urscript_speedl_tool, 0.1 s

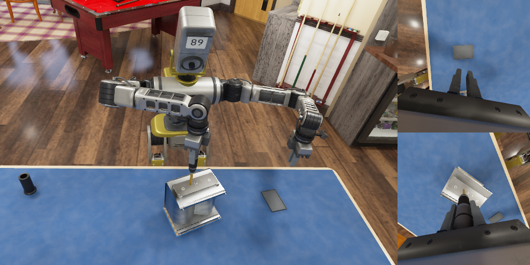R 53 662 670, 1 100 -1, 27 0 96, 30. L 457 738 764, 0 100 0, -1 0 -100, 13. Base. Camera 1759, 7 63 77, 99 -11 0

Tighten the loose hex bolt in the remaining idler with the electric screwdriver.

speedl(in_tool([-0.016, 0.020, -0.058, 0.00, 0.00, 0.00]), a=5) # right
rq_move(209) # right
speedl(in_tool([0.000, 0.000, 0.000, 0.00, 0.00, 0.00]), a=5) # left
rq_move(224) # left
set_base([0.000, 0.000, 0.00])
